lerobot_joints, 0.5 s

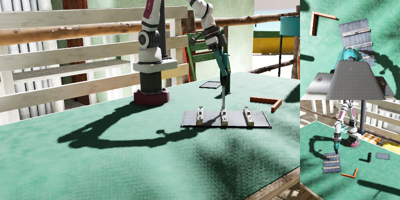R joints -7 12 124 7 29 -38, 383 72 171, 32 14 -94, 43 -90 1, 27. Camera 1165 -850 396, -78 56 -26, 60 80 -5
{"j1.pos": -6.6, "j2.pos": 11.5, "j3.pos": 124.0, "j4.pos": 7.2, "j5.pos": 29.4, "j6.pos": -38.4, "grip.pos": 33}

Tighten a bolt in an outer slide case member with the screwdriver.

{"j1.pos": -6.8, "j2.pos": 12.0, "j3.pos": 124.5, "j4.pos": 8.0, "j5.pos": 28.0, "j6.pos": -38.4, "grip.pos": 1}
